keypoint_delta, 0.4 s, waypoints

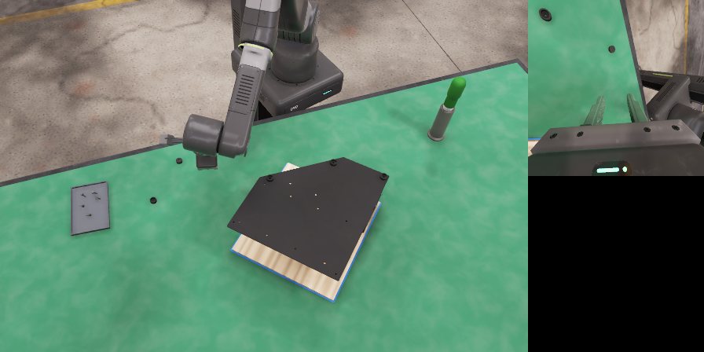R -142 946 750, -5 87 49, -5 -49 87, 40. Camera 1057, 0 81 58, 100 0 0

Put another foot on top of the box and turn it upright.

R396525570580498425558540436
